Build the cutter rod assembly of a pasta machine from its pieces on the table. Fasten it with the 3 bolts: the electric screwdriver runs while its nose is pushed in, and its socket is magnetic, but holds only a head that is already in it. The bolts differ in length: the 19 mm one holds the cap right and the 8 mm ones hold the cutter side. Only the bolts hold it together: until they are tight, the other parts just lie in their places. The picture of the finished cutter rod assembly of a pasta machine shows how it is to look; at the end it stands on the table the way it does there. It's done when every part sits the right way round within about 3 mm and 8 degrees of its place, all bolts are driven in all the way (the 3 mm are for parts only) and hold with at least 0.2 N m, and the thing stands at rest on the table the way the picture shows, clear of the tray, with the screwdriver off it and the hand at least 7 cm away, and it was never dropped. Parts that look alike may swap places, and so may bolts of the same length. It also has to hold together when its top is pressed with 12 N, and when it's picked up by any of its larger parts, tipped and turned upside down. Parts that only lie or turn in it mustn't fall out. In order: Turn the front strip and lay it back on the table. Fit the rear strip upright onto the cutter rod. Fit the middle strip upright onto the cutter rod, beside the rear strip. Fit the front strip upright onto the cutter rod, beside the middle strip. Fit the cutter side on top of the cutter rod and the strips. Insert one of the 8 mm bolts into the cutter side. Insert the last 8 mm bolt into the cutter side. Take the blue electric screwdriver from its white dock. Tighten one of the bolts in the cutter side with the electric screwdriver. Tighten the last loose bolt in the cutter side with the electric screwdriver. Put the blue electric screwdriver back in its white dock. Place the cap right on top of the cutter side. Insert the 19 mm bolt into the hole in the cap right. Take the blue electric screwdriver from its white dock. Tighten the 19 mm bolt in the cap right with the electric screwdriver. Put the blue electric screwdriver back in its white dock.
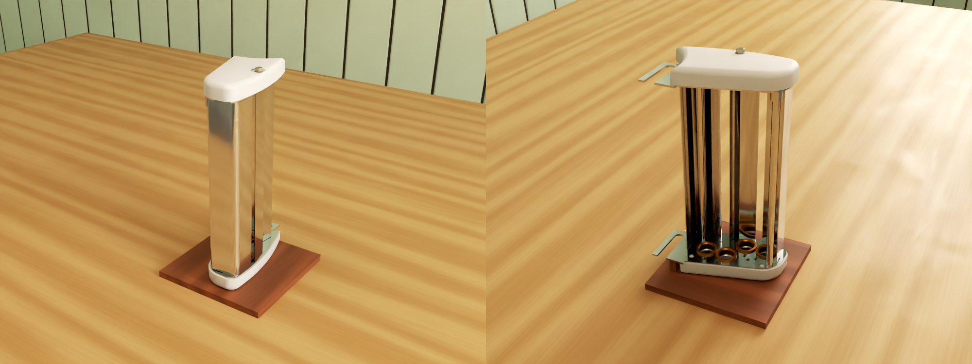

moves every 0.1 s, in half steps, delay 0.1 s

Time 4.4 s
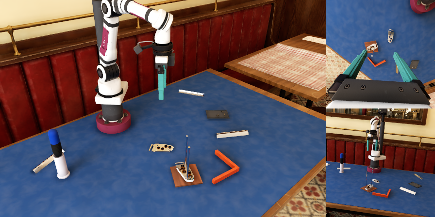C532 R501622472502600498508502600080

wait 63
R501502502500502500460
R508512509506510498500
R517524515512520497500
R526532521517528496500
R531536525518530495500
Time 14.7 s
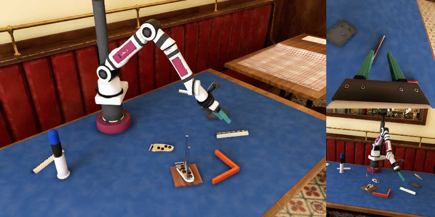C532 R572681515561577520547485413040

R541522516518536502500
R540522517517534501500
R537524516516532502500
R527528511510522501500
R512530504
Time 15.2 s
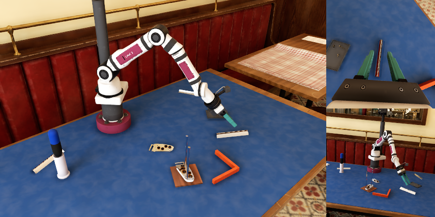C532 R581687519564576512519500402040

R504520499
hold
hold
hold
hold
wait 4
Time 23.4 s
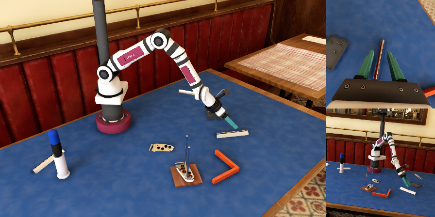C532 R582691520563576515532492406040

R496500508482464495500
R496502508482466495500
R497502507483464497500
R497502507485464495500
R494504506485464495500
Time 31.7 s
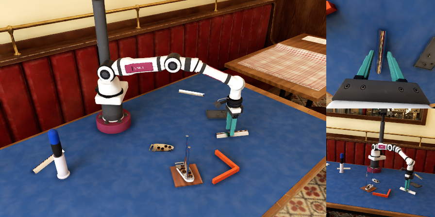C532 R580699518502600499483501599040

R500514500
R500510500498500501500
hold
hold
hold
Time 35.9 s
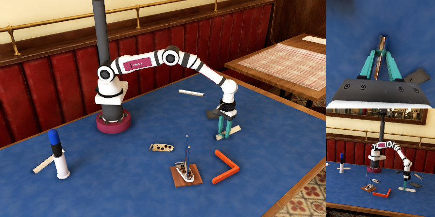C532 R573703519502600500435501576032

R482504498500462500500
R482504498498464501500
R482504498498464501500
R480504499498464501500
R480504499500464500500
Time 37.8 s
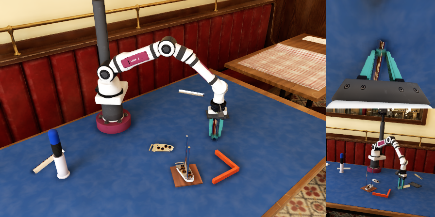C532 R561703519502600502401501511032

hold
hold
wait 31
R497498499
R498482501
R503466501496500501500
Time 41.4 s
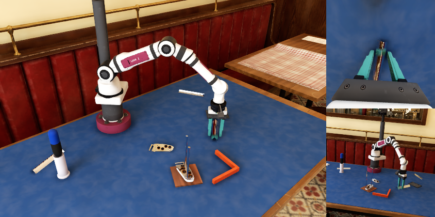C532 R561703519501600502401501511040

R504464499486500504500
R504472499476500506500
R504486502467500505500
R504494502463500505500
R504498502463500505500
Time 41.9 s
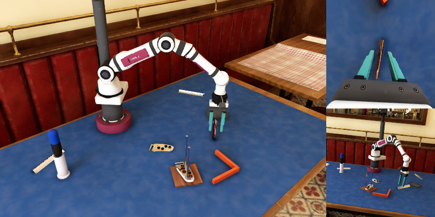C532 R562696519498599487401500511040

R503496505462500504500
R503494505462500504500
R501494504462500504500
R498496504462500504500
R495496503462500504500
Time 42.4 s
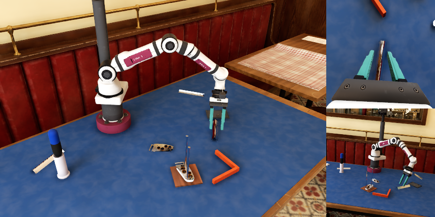C532 R563695519495589455401500511040

R497496502468500502500
R497498502477500501500
hold
R500500500496498501500
R500500500
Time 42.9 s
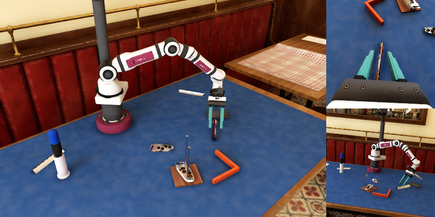C532 R562695519493576435401501511040

hold
hold
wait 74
R501502504500502500500
R501506516500506500500
R502510525500508500500
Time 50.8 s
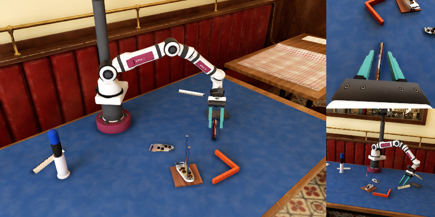C532 R562695520493575435401501512040

R504512528500508500500
R504514521500506500500
R503516512
R501518504
R500520500
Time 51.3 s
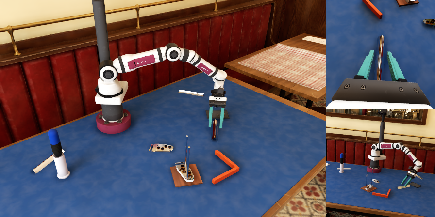C532 R563699525490575435401501517040

R500518500
R500514500
R500512500
R500510500
R500508500
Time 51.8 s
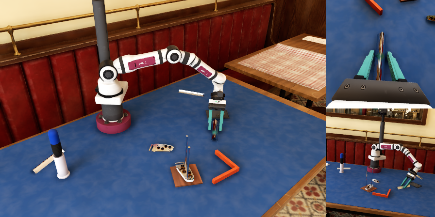C532 R563702525490575435401501517040

hold
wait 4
R500510500502500499496
hold
hold
R503510501502500499496
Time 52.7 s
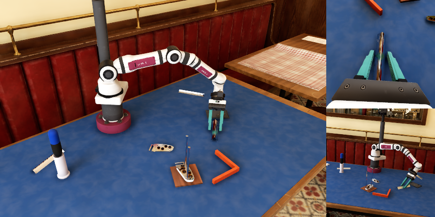C532 R562702525489575435401500517038

hold
R502510499502500499496
hold
R500510500502500499496
hold
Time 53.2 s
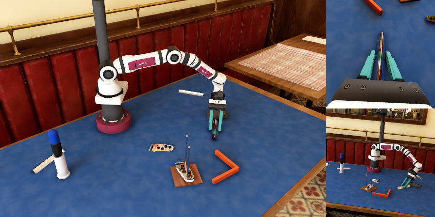C532 R563702525489575434401500517032

R502510499502500499496
hold
R502510499503500498496
hold
hold
hold
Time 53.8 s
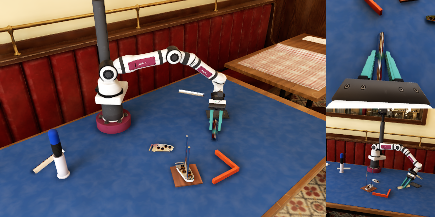C532 R562702525489575435401500517030

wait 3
R502506499
R502502499
R502496499
R502492499500500500505
R500488500
R500488500
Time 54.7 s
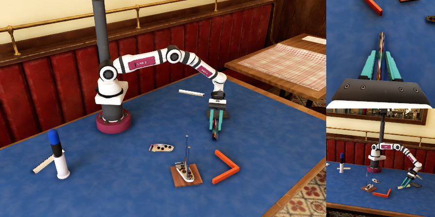C532 R563702525489576435401501517030

R500490500
hold
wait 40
R500498500
R500492500
R499484496
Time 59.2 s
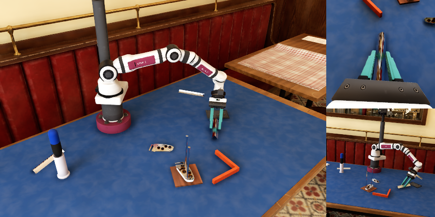C532 R563700525489575435401500517029

R500482481
R498482461
R498484439498500501500
R499484426
R499486422498498501500
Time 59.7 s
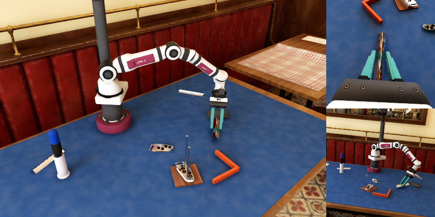C532 R562696518489575435401500517029

R497488423
R499490422
R501492421
R501494421
R499496422500498500500
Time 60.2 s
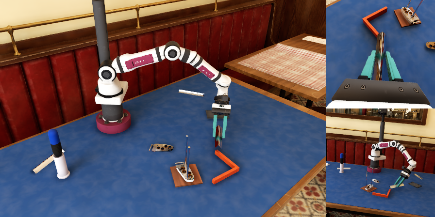C532 R562693497489575435401500516029

R497500423
R497500423
R496498424499498498500
R496496424
R494496425
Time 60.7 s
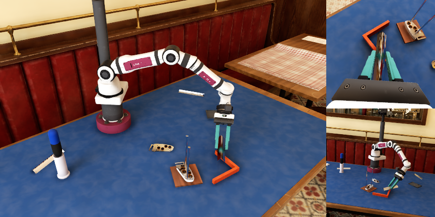C532 R561693477490575435401500515029

R494498430500498500500
R498504442
R499512458499498498500
R500518478
R500520493
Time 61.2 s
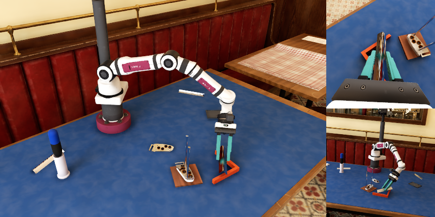C532 R560693461491576435401500514029

R500514500
hold
hold
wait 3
R500500500
R500502500
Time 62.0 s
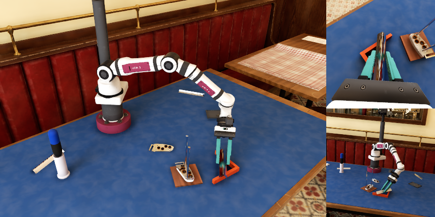C532 R560696460491575435401500514029

R500504500
R500504500
hold
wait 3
R500500500500500500514
R500500500500500500512
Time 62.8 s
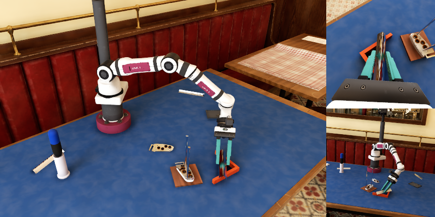C532 R560697460491575435401500514029

hold
hold
hold
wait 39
R500496500
R500480500
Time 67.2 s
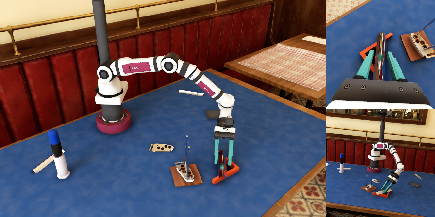C532 R560697460491575435401500514041

R500468500499500503500
R502478499499500513500
R502496499498498523500
R500508500498498525500
R498508501497498521500
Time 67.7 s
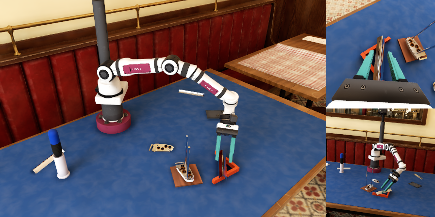C532 R560693460484574434401490513041

R498506501496500512500
R500504500498500504500
hold
R500500500
hold
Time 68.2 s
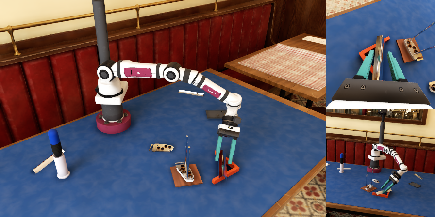C532 R559694460479571433402483513041

hold
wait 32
R500506500
R501516502500502500500
R501520502
R501516502
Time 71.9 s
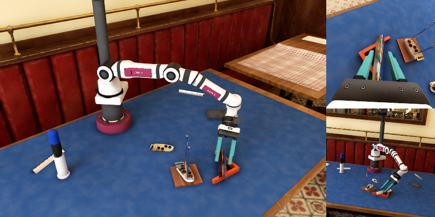C532 R559695460478571433402483514041

R500512500
R500510500
R500508500
hold
hold
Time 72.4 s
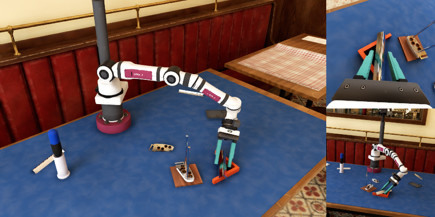C532 R559699460478571433402483514041

hold
hold
R500500500500500500496
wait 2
R500500500500500500496
hold
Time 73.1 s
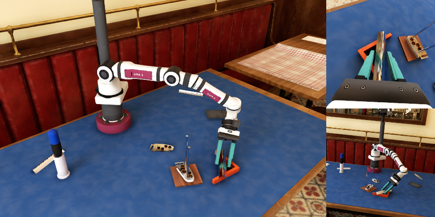C532 R559699460478571433402483514033

R500500500500500500496
hold
R500500500500500500496
hold
R500500500500500500496
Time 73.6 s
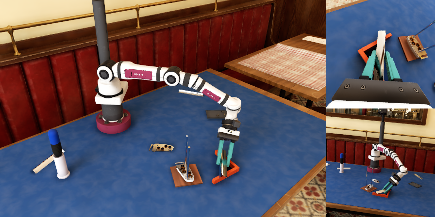C532 R559699460478571433402483514027

hold
R500500500500500500496
hold
R500500500500500500496
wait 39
R502500499499500498500
R503498498497500488500
R506494498496502476500
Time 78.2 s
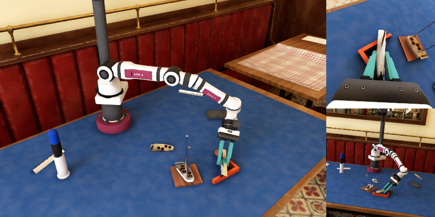C532 R559699460478571433402483514023

R504492499495502470500
R504492499495502470500
R504494499495502470500
R506496498495504470500
R506498498495504470500
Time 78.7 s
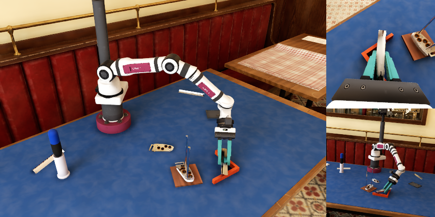C532 R561697460495571430402508515023

R506498498495502470500
R504496499495502470500
R504498499495502470500
R503498498495504470500
R503500498496504472500
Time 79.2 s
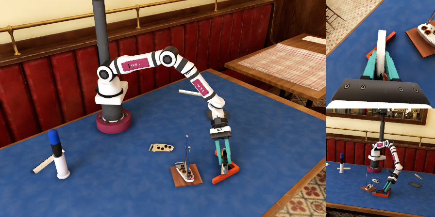C532 R563696459512566426408535516023

R505500497495502470500
R504502499494502473500
R503500501496502483500
hold
hold
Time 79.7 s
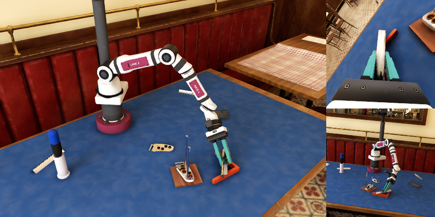C532 R565696459525559423418556516023

hold
hold
R500502500500500500515
R500502500500500500504
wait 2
R499500498500500500496
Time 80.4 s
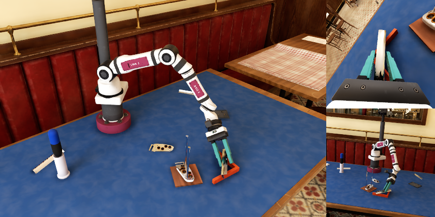C532 R565696459525559423419556516037

hold
R500498500
R498494501
R494492502500500500506
R494490502
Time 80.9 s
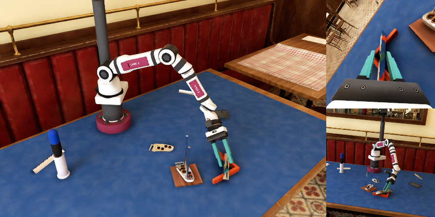C532 R564696459525559423419556516033

R494490502500500500505
R494490502
R494492502
R497494499
hold
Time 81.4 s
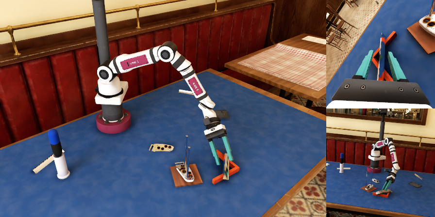C532 R563694460525559423419556516044

hold
hold
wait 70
R498496501
R497480502
R497464502501502497500
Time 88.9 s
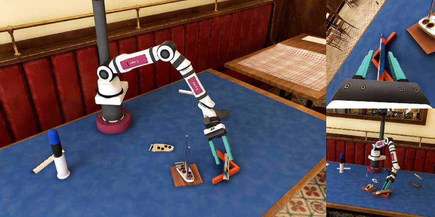C532 R562693460525559423419556516044

R496460501502510492500
R494468499503520483500
R496478498503526479500
R499488498504528476496
R499492498502528475500
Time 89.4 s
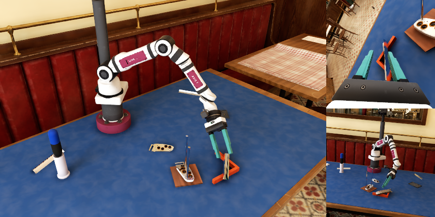C532 R562684459521558421429565528044

R499494498502528475496
R500494500502528475500
R500492500502530475496
R500494500502528475500
R497496499502528475496
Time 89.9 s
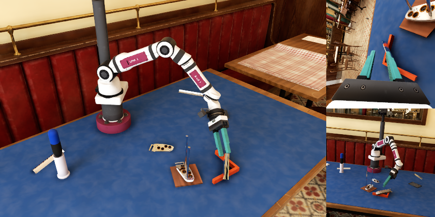C532 R562682459514555418455577545032

R497496499501528473500
R499496498501528473496
R500496500502528475500
R500496500502528475496
R499498498501528476500
